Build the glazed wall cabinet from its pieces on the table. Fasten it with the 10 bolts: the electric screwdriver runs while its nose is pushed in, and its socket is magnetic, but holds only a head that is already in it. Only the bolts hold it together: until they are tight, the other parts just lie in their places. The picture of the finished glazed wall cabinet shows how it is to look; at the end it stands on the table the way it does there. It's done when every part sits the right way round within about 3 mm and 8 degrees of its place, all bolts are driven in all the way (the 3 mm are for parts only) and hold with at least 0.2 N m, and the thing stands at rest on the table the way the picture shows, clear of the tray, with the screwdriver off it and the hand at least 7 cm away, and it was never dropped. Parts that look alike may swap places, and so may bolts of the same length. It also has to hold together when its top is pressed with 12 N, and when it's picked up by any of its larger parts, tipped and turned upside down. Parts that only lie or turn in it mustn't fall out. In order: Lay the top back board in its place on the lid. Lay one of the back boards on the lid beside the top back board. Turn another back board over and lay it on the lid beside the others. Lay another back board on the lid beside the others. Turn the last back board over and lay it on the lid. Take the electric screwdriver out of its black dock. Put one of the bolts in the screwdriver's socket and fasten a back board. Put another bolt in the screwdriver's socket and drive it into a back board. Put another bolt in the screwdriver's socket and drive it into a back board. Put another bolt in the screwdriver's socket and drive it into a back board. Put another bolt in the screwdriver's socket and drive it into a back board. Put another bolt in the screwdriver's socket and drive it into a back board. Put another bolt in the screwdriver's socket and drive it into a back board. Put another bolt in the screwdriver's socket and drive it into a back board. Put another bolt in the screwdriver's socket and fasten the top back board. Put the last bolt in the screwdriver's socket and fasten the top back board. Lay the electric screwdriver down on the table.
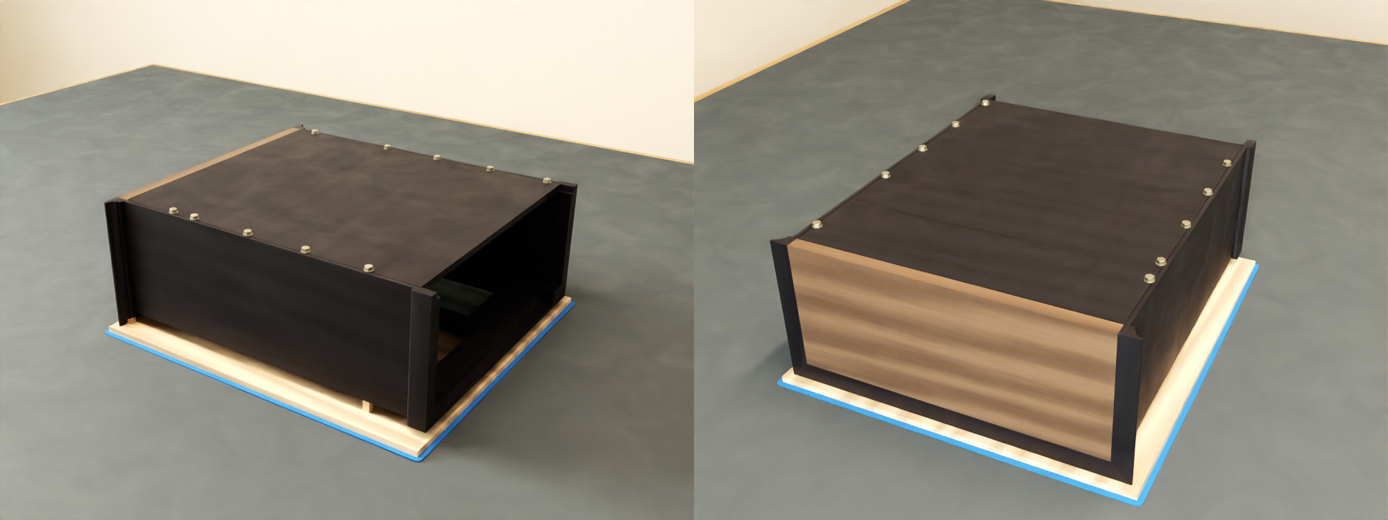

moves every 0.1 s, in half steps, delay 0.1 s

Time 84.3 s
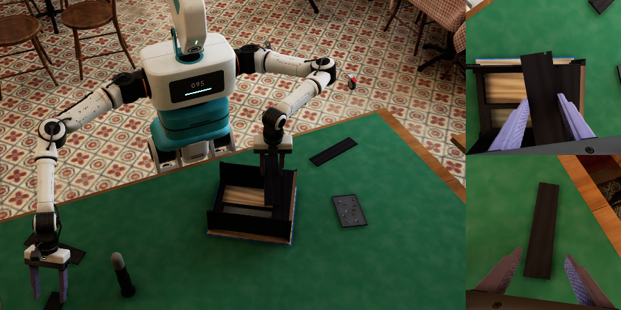C545 R350841428492588454401499516079e350754529 L530810532501600503600499493052e578738589

L471524486499516502500
L485534493
L493526496
hold
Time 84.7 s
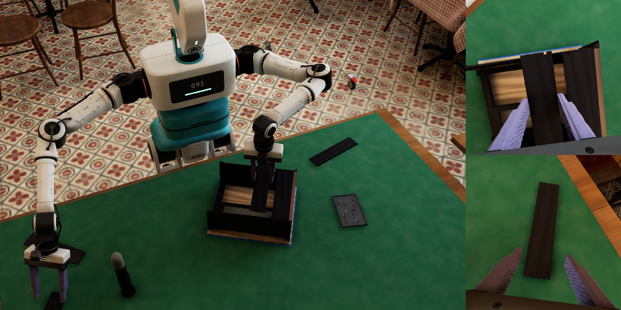C545 R350841428492588454401499516079e350754529 L524816529501600503599500484052e574740583

hold
hold
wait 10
L506506502
L510514501
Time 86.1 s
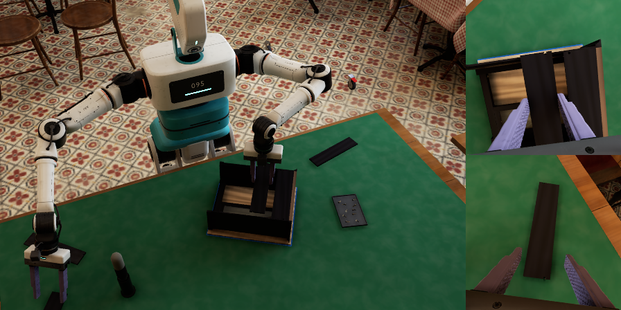C545 R350841428492588454401499516079e350754529 L524816529501600502599500484052e574741583

L509514499502500501500
L506510496
L502510494
L499510496
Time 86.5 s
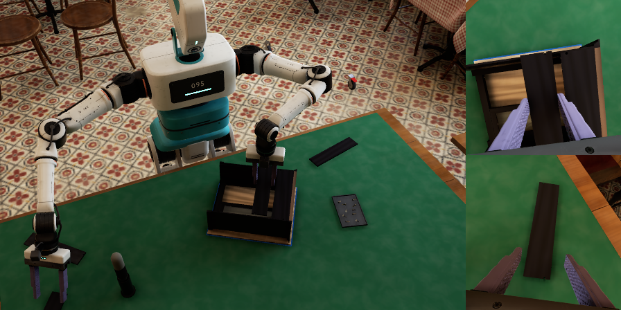C545 R350841428492588454401499516079e350754529 L525818529500600503599500484052e574742583

L499508496
L499504496
L499502496
L499502496500500500500
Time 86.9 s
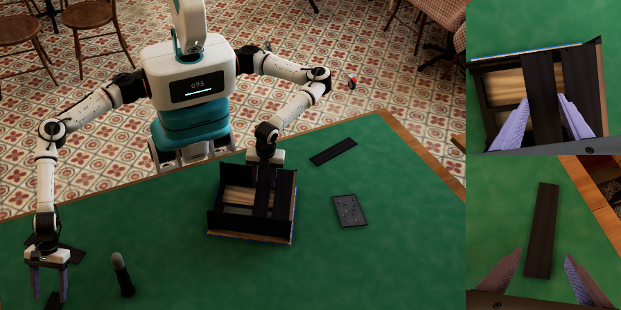C545 R350841428492588454401499516079e350754529 L525820528500600503599500484052e574743582

L499504496498500499500
L499506496496500501500
L499506496
L497506495496500501500
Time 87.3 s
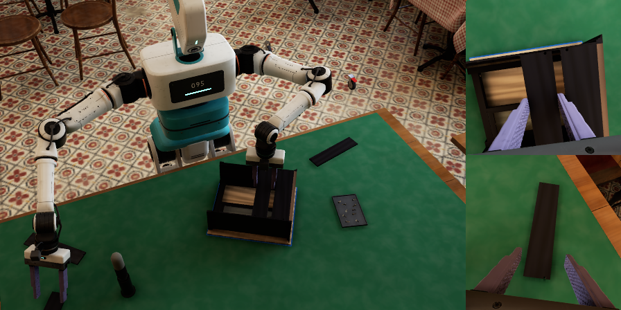C545 R350841428492588454401499516079e350754529 L525821528500600501599500484052e574743583

L499506497
L500504500
hold
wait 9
L500504500497500501514
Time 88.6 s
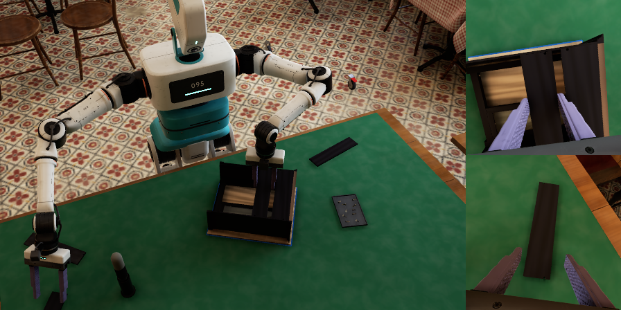C545 R350841428492588454401499516079e350754529 L525821528500600500599499484052e575744583

L500504500497500501507
hold
hold
hold
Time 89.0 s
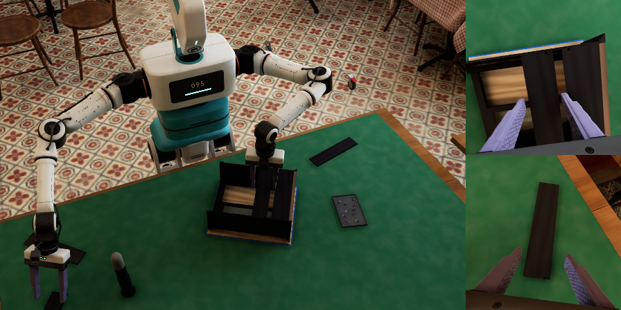C545 R349841428492588454401499516079e350754529 L525822528500600499599500484063e575744584

hold
L500498500
L500486500
L500474500502500501500
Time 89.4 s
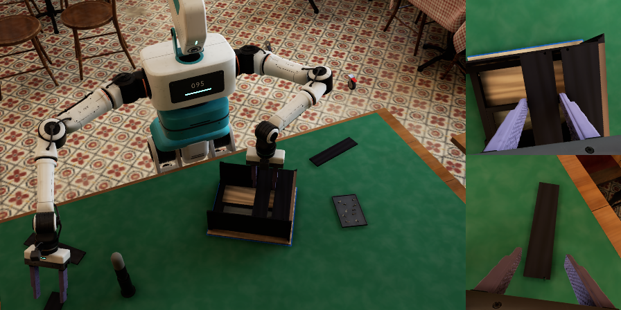C545 R350841428492588454401499516079e350754529 L525821528500600499599500484059e575744584

L496476501
L485482499
L460490499
L434498496e468490464
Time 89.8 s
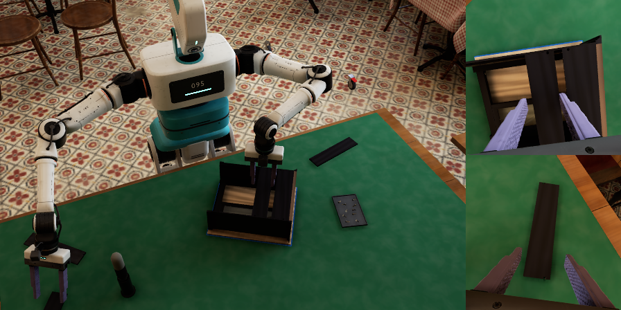C545 R350841428492588454401499516079e350754529 L523817527500600499599500484059e574742583

L423504497
L427506498
R503510492 L454516499
R503520484498498499494 L485526499
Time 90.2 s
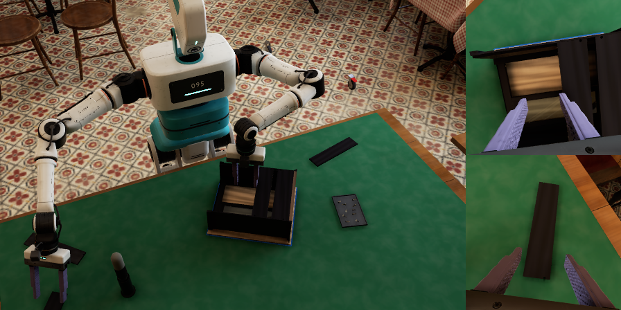C545 R349841428492588454401499516079e350754529 L507818527500600499599500484059e566741575

R504526482 L503528499
R504526482500500500488 L509524499
R505520487 L516516497
R503514492500500500460 L523508495
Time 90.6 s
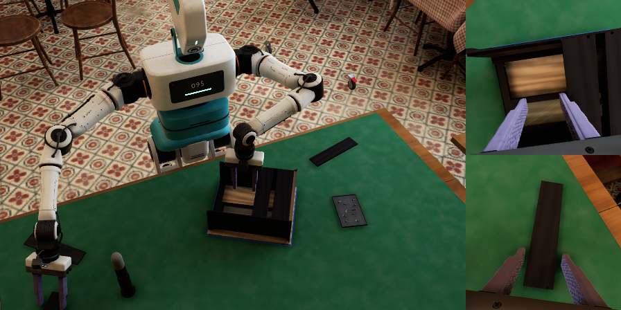C545 R350847424493588453401500515067e354758525 L508823527500600500599500484059e566744573

R499506496500500500460 L522500497
R501504498500500500490 L518500498
R500504500500500500490 L511500498
R500504500500500500490 L507500498
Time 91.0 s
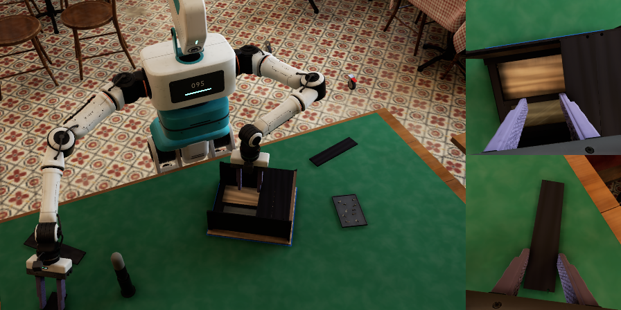C545 R351848424492588453401500515052e356759524 L512824526499600499599500484058e568744575

hold
hold
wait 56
R500488500 L501500498
R504460501 L492498499
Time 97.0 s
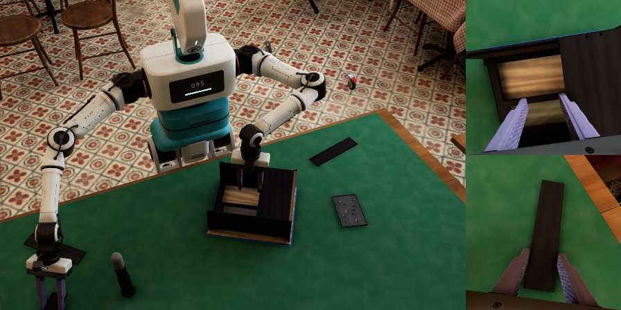C545 R350848424492588453401499515052e356759524 L512824526499600499599501483058e568744576

R513432505499506489500 L485482499
R525418508501518471500 L486454497500498500500
R533412513503526454500 L490446492503482505505
R540406518506530445500 L489458488505454516500e506486508
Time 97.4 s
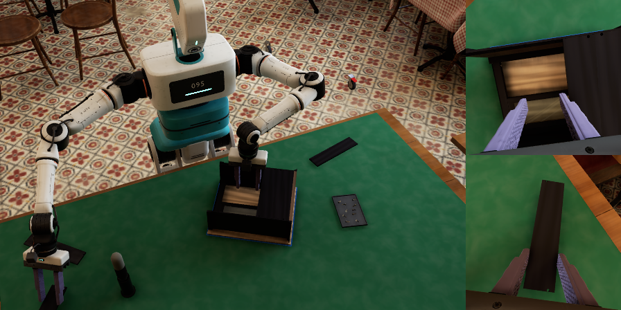C545 R353835424498589454403509522052e351754527 L510819526500600499599500484059e567742575

R542400520512532441500 L487470487509434522500
R541396522516532440500 L482472483515430524500
R545398524521534439500 L479474480518432523500
R548402527525534439500 L480474483520432522500
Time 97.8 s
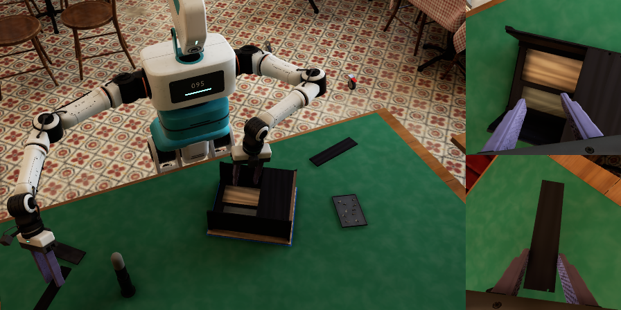C545 R362813429526587458423545546052e346749532 L507811523484599503595514529064e568741576

R554410533529532440500e496482505 L480474483525432521504
R563424538533530441500 L483474482527432520500e499498497
R570436543539528441500 L481472481530434519500
R576448549543524443500 L481472481533436520500
